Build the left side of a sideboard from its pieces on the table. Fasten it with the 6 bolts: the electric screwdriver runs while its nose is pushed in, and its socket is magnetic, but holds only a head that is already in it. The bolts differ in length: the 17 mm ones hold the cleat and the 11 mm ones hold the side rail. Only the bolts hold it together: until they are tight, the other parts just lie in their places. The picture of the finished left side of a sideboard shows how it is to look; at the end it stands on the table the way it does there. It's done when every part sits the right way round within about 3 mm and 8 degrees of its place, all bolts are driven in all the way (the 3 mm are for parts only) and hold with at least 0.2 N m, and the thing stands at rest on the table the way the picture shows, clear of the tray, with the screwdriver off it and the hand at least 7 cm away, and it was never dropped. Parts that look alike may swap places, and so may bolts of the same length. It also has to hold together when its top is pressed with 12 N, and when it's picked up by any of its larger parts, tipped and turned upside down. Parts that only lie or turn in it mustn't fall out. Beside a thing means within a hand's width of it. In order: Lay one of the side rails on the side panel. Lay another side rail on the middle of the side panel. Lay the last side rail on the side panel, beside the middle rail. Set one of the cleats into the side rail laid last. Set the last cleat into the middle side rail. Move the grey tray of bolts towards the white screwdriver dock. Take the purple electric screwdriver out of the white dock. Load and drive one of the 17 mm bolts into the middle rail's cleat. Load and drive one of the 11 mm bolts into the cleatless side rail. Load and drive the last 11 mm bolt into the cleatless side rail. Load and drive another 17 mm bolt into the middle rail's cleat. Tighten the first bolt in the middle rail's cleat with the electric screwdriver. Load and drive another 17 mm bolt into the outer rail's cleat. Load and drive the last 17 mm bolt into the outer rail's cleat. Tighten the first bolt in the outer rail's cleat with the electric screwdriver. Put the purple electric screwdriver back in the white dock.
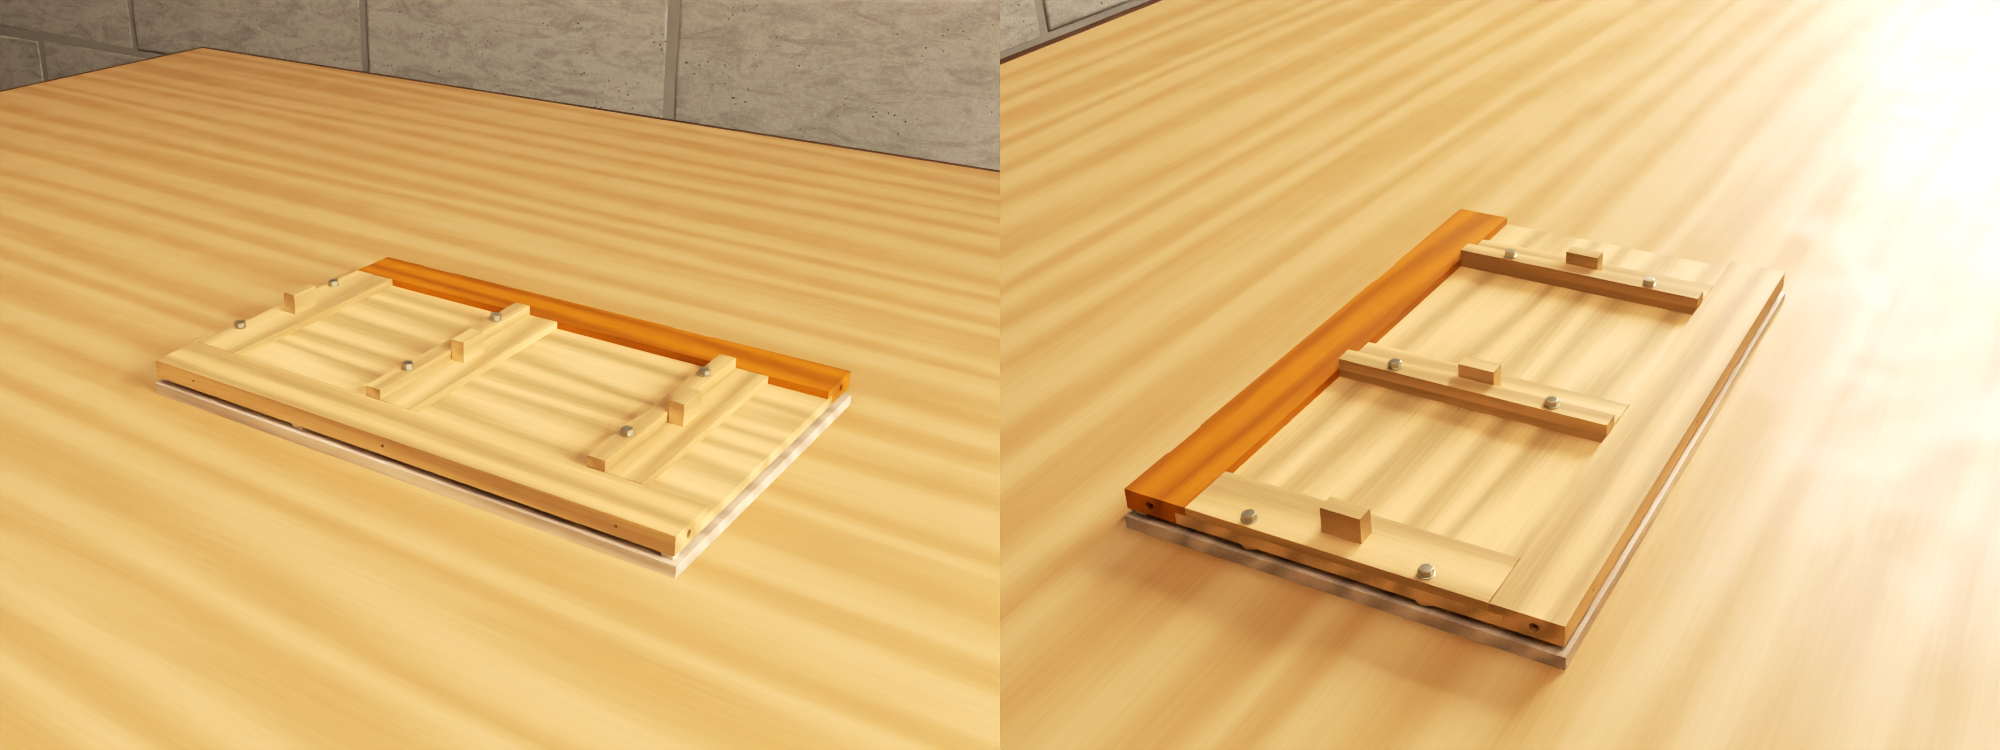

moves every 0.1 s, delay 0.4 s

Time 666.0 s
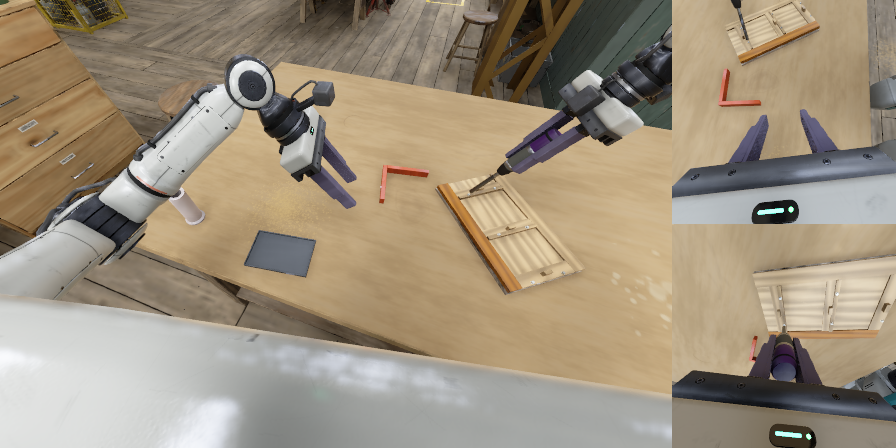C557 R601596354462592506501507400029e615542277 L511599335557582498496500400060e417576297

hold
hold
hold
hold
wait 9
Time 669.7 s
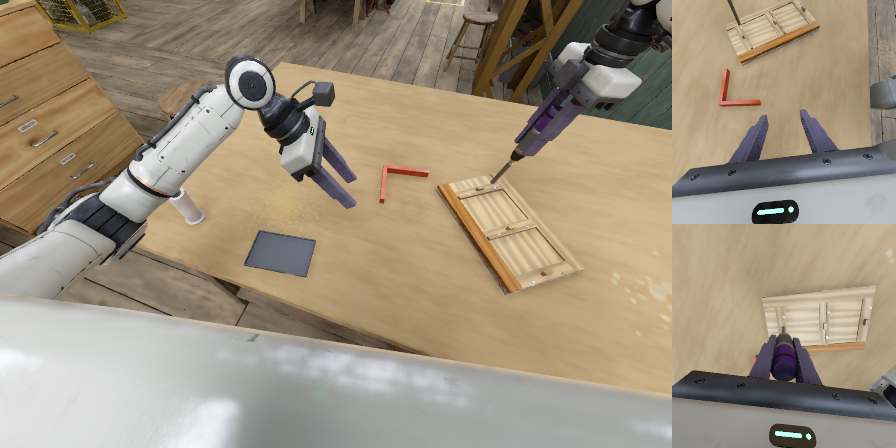C557 R607590361498600500502500400029e602533287 L511599335557582498496500400060e418576297

hold
hold
hold
hold
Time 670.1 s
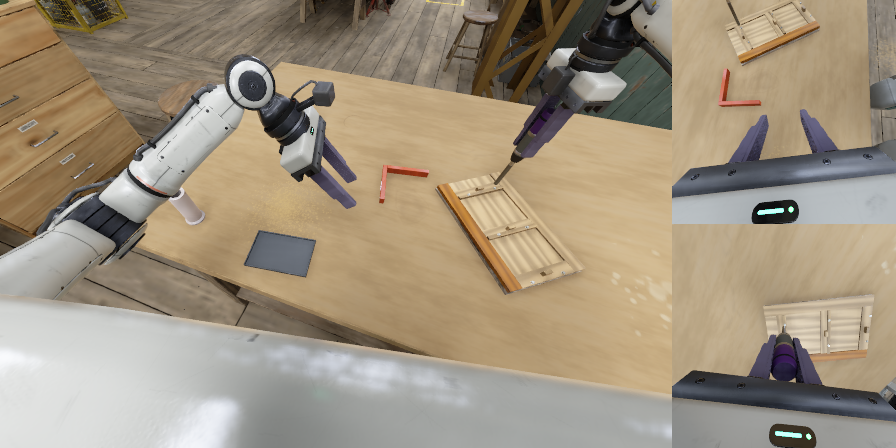C557 R608593362502600500502500400029e601533288 L511599335557582498496500400060e417576297

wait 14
R500501498501500499500
R501503495502500497500
R501505494504500497500
R499505495504500498500
R498505497503500498500
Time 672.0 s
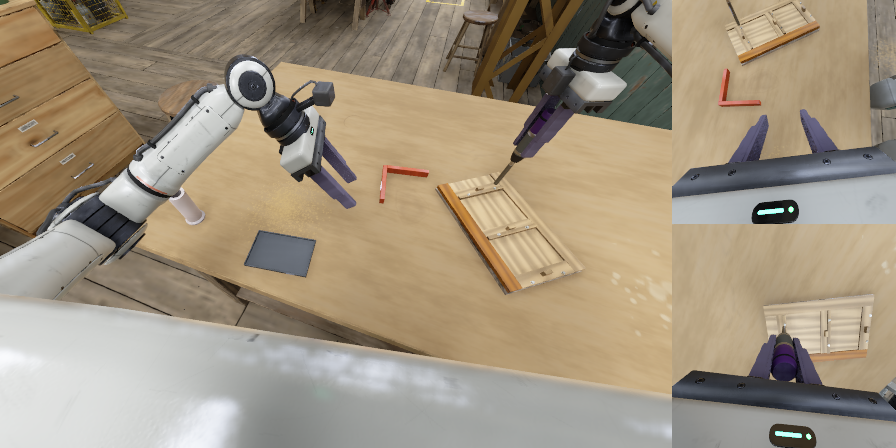C557 R608593362502600501502501400029e603534287 L511599335557582498496500400060e418576297

R499503499
R500502499
R500502500
R500502500
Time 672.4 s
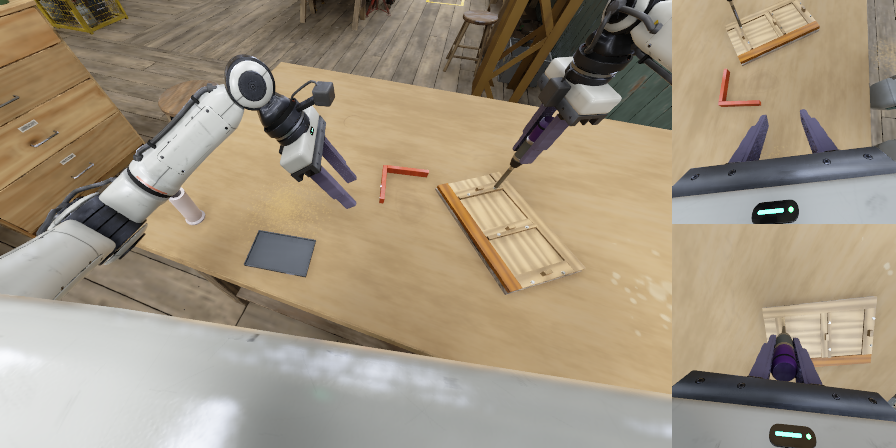C557 R607596360507600507502506400029e610537282 L511599335557582498496500400060e417576297

R500503500
R500503501500499500500
R501502501500496500500
R502502502499492500500
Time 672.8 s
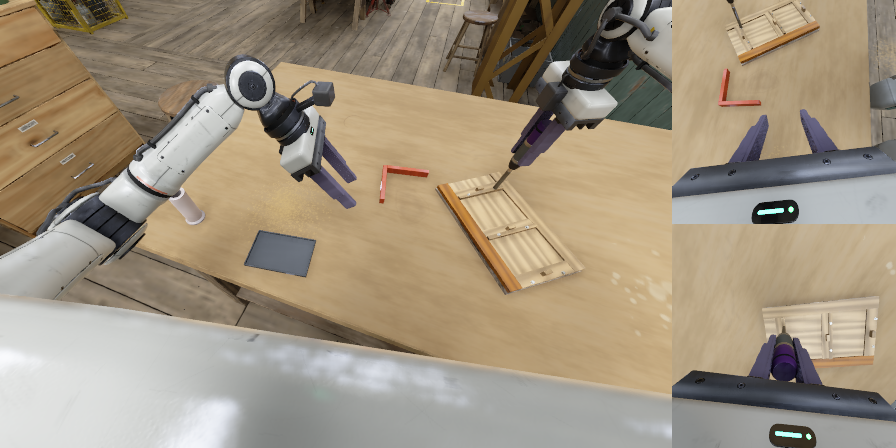C556 R608597360507600507502506400029e611537281 L511599335557582498496500400060e418576297

R502502502499488499500
R502501502500484499500
R502501502500482499500
R502501502500482499500
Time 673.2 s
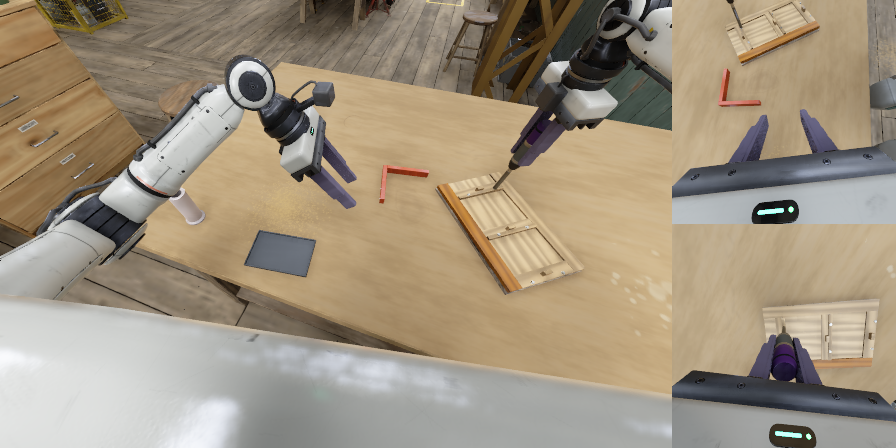C556 R608597360506600506509505401029e610537282 L511599335557582498496500400060e418576297

R502501502500482499500
R502500502500482499500
R502500502499482499500
R501501502500482499500
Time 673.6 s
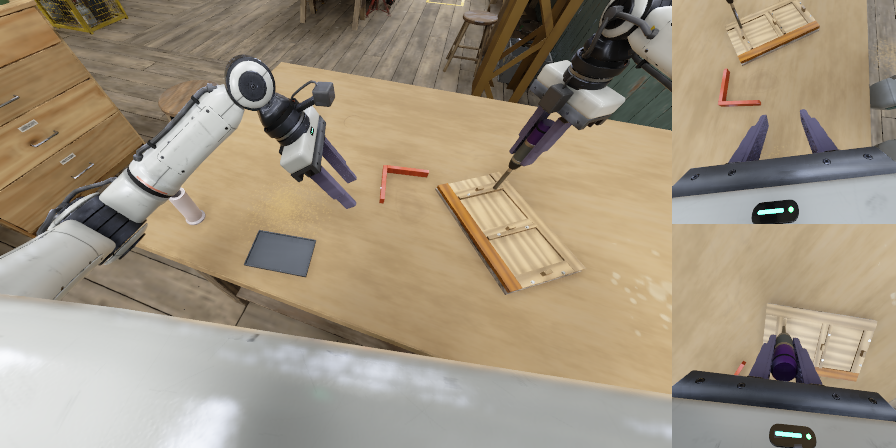C557 R608597360505600505534503406029e609537282 L511599335557582498496500400060e417576297

R501501501500482498500
R500501501500481498500
R500501502500481499500
R501501502501482499500
